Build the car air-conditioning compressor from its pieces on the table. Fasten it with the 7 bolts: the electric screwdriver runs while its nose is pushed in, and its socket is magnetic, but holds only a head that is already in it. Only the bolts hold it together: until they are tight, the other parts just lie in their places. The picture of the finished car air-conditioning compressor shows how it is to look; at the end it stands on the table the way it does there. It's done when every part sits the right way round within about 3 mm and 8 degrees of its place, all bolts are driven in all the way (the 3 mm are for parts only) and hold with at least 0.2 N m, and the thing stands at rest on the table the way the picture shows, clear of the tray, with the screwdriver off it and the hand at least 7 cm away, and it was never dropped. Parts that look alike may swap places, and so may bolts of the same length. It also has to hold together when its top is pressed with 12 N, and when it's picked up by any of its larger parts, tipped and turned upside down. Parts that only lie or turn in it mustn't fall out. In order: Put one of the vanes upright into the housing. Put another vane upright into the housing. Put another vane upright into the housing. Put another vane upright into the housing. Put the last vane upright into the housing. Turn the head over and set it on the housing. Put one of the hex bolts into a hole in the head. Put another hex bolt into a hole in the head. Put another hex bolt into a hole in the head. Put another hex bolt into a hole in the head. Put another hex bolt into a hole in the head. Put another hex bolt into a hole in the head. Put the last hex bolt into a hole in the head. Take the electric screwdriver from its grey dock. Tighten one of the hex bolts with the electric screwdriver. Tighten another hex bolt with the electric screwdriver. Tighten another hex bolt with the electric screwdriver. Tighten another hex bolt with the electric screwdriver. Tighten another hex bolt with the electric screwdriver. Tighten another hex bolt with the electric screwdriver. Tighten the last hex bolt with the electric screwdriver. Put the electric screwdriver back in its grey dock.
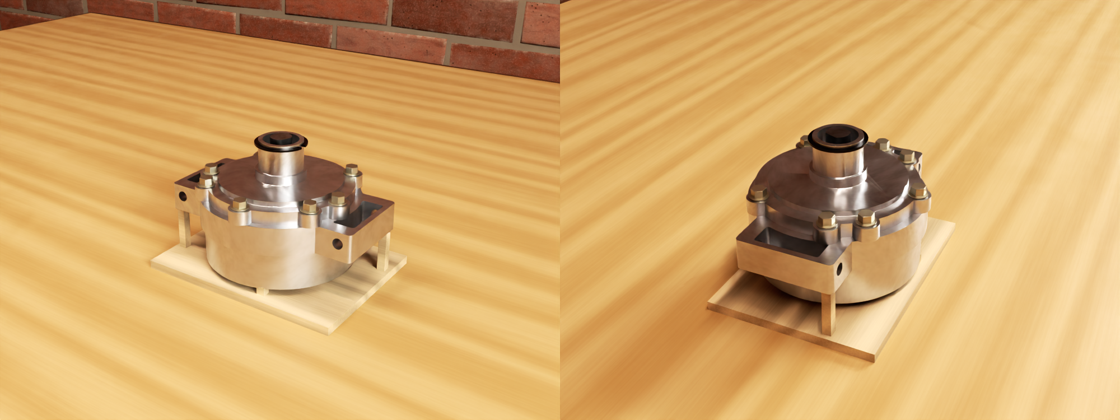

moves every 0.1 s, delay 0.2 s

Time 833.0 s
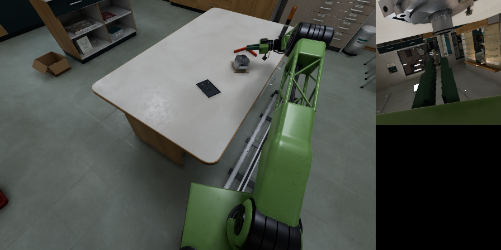C555 R600648517406523524475500403010e619583405 E510555

R497512505
R497510503
R498504501
hold
hold
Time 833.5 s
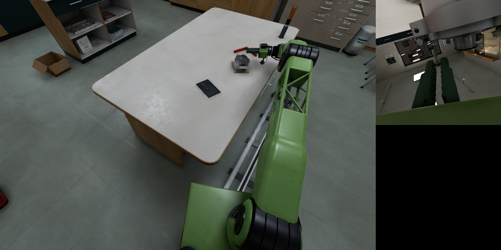C555 R603655523404512525475500403010e622602409 E510555

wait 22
R500501499
R500502497
R501502496
R502503497
R502504497
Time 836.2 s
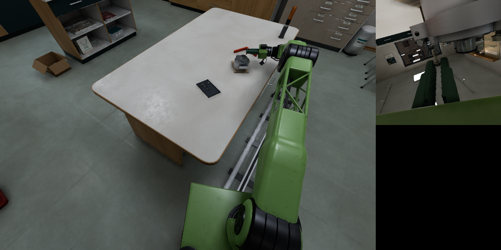C555 R603656522404512525475500403010e621602409 E510555

R501504497
R500502498
R500502499
R500502499
R500502500
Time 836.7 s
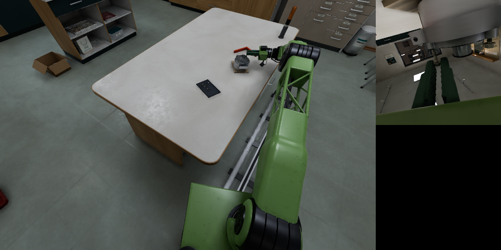C555 R603658521404512525475500403010e622601409 E510555

R500503500
R500503500
R501503500
R501504500
R501505500
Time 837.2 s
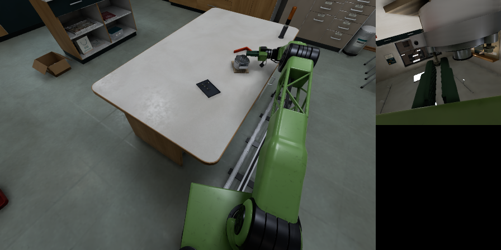C555 R603659521404512525475500403010e622602409 E510555

R501504500
R501504500
R500504501
R500505501
R500504500
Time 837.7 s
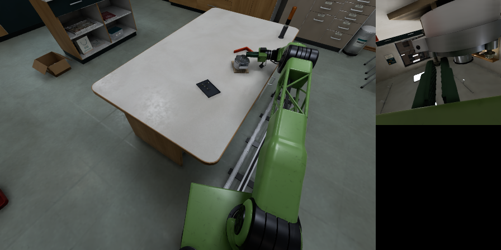C555 R604661521404512525475500403010e622604409 E510555

R500500500
hold
hold
hold
hold
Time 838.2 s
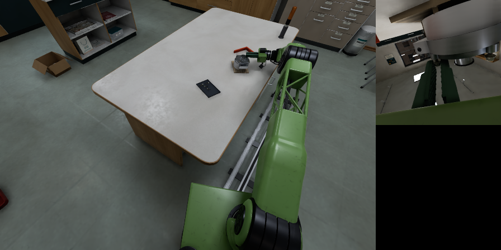C555 R603662521404512525475500403010e622604409 E510555

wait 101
R500500500500500500514
R500500500501500500506
hold
hold
R500499499
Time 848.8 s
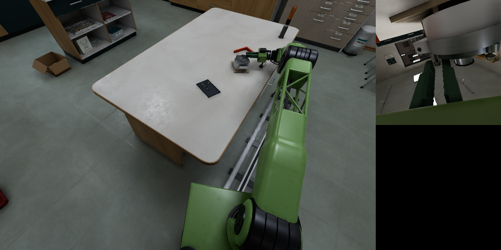C555 R603662521404512525475500403016e622604409 E510555

R500492497
R501483494499499499500
R505482480499495495505
R510487464498491492503
R510491452498489489500
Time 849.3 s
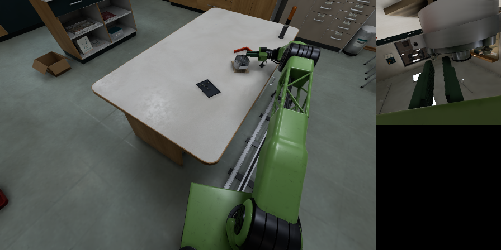C555 R604659520404513525475500403017e622600408 E510555

R505494449498489486500
R491497455498491484500
R477501464498493482500
R464504474498496481500
R457504480499498481505
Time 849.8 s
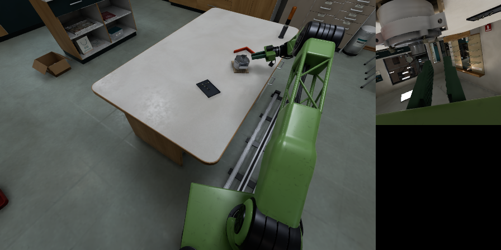C555 R605654498406533509491501400020e623575401 E510555

R453507484499500481500
R452510485498501481500
R454509485498500481497
R455508485499500481500
R454508483499500481500
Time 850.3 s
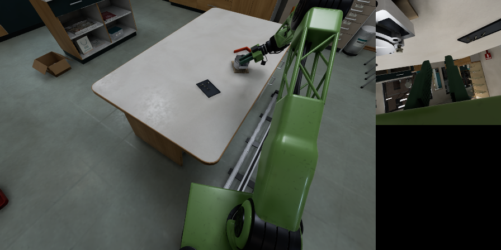C555 R583657487422562506493501400024e603548396 E510555

R452509481498500481500
R454511480498499481500
R457511478499498481500
R460511475499497482500
R461512472499496482503
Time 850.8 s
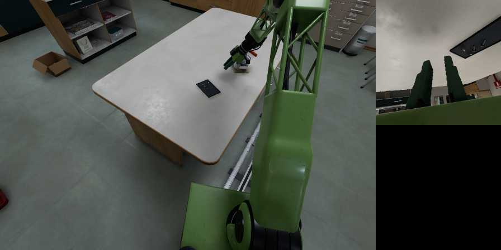C555 R558662477447585504493500400022e577531390 E510555

R463514471499495481500
R466515472500494481500
R469515472500494483500
R471515472500495484500
R478517480500497489500
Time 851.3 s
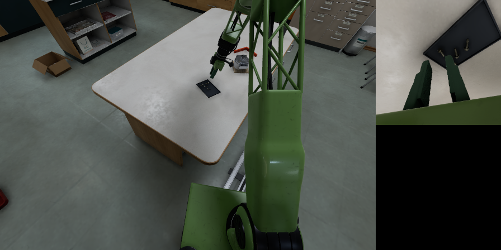C555 R538669463478598500501501400025e553521385 E510555

R487518490500498494500
R496514496
R498508498500500499500
R500503499
hold
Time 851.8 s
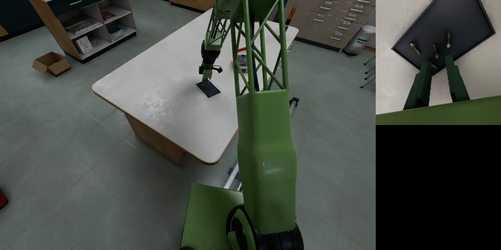C555 R528678454494600500507500400025e539522384 E510555

hold
hold
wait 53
R500500501500500500492
R502501501
R504502502
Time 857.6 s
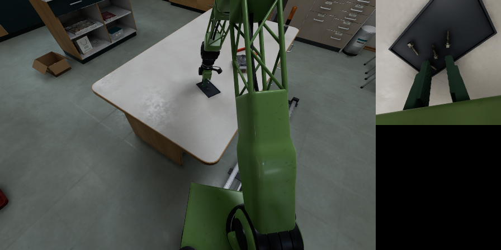C555 R528679453495600500507500400025e539522385 E510555

R505503502
R505502502500501500500
R505502502
R505502501
R505502500
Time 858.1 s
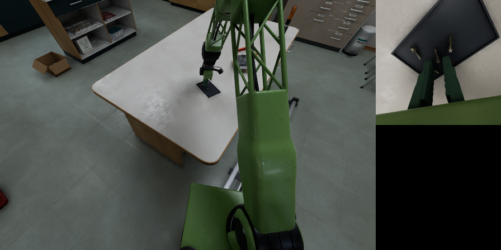C555 R530679454495600500506500400017e540523386 E510555

R505501500500501500500
R506502501
R505502502
R503502501
R501503500
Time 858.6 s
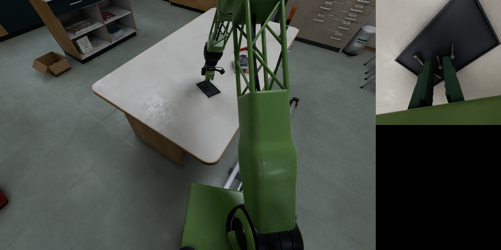C555 R532680455495600500505500400017e542524387 E510555

R501504500
R501503500
R500503500
R500503500
R500504500
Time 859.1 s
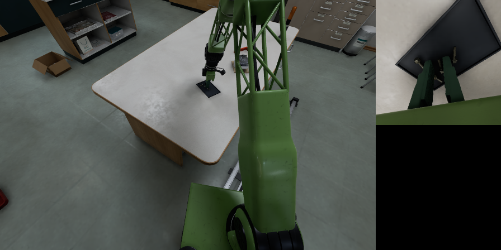C555 R533682455495600500505500400017e542525387 E510555

R499503500
R499503500
R500503500
R500504501
R500505501
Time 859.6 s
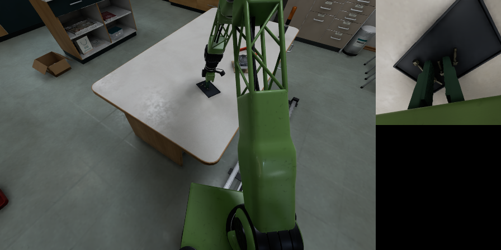C555 R533684455495600500505500400017e542526388 E510555

R500500500
hold
hold
hold
hold
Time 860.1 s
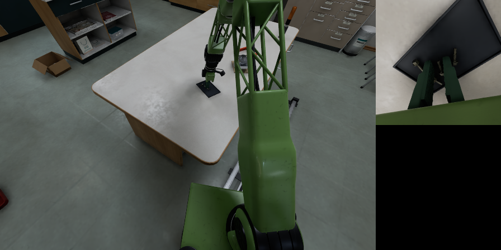C555 R533684455495600500505500400017e542526388 E510555

hold
R500500501
R500499501
hold
R501498500
hold
R500500500
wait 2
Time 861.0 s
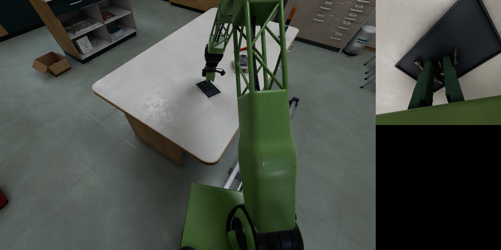C555 R533683455495600500505500400017e542526388 E510555

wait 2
R500500499
R500500498
R499500498
R495501499
R492501499
R491500498
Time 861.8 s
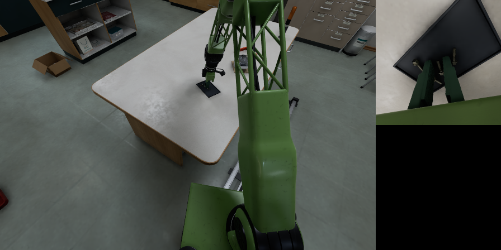C555 R533683455495600500505500400017e542526388 E510555

R492499498
R491500499
R493501500
R496502500
R499502500500500500496
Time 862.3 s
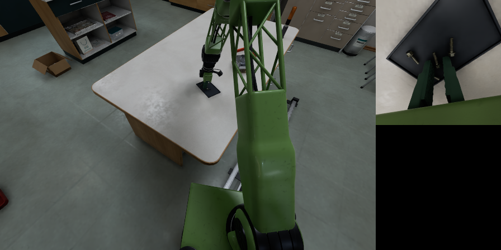C555 R529683454495600500505500400017e539526388 E510555

R500502500
R500503500
hold
R500502500500500500487
hold
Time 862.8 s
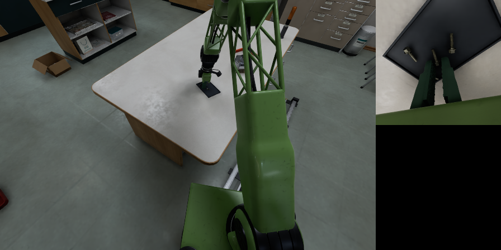C555 R528684454495600500505500400013e538526388 E510555

hold
hold
hold
hold
hold
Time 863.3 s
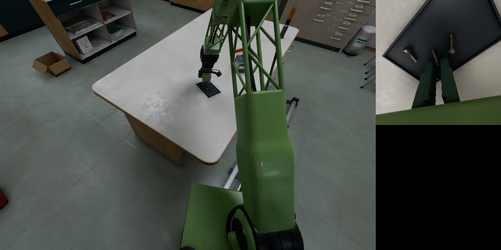C555 R528684454495600500505500400010e538526388 E510555

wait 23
R500499500
R501491502500501501500
R505482504500502503500
R514481510500504509500
R521486515500506514500
R526489518500507516500
R527489518500508517500
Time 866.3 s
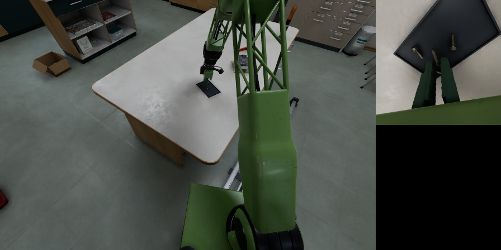C555 R530678456489599500502500400010e543523386 E510555

R527490520501508518500
R526492520502508518500
R526491520503508517500
R528490519503508517500
R529488519503508517500
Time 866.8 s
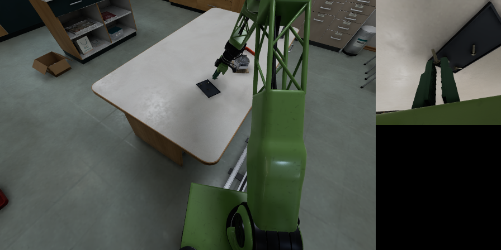C555 R545673466460592505488500401010e564526389 E510555

R529489520504508517500
R529489521505508517500
R530489521505508517500
R530488520505508517500
R529488520506508516500
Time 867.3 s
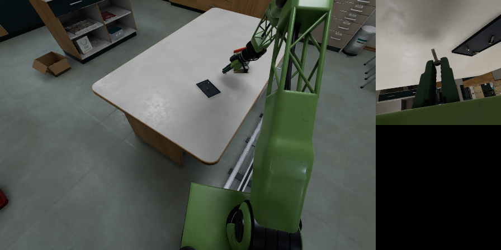C555 R560667477436575518473500404010e584532391 E510555

R529487520506508516500
R530487521507508516500
R531488521507508516500
R531487520508508516500
R530487520508508515500
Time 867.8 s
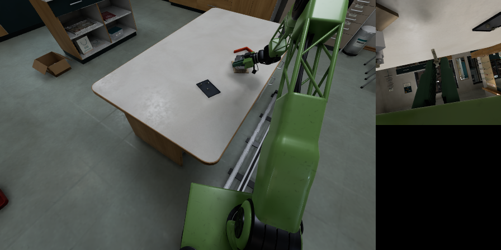C555 R576660488421551535459500409010e601542392 E510555

R530488520508508515500
R527489519508507514500
R523494518508507513500
R511503514506505509500
R501511510503503505500
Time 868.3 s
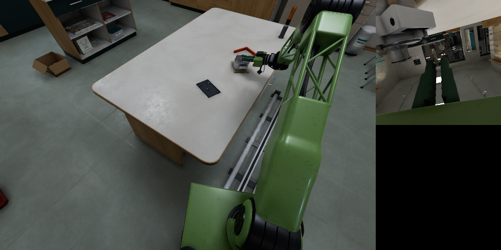C555 R593654498417523552447500415010e614553394 E510555

R496511505
R497506502
hold
hold
R500501499
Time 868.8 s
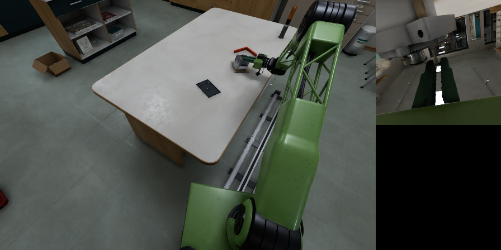C555 R595657503419512557443500418010e616561398 E510555

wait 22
R499500500
R498501500
R497502499
R497502498
R496502498
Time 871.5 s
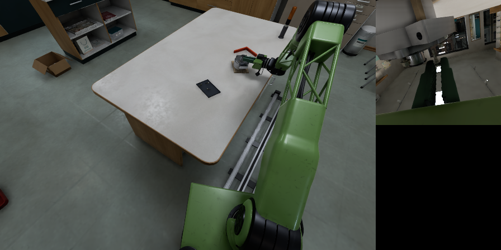C555 R595657503419513557443500418010e616561398 E510555

R497502498
R498502498
R499501498
R499502499
R500502500
